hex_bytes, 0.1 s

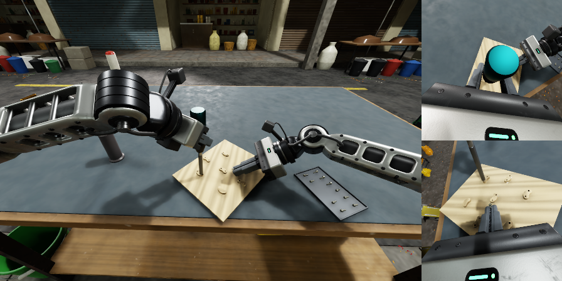R 78 352 319, -82 57 4, 4 0 100, 2. L -24 233 317, 43 71 56, 79 0 -61, 35. Base. Camera 374, 0 60 80, 100 0 0

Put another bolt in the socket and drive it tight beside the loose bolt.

800800800800800800F7D800800800800800800FFF800800800
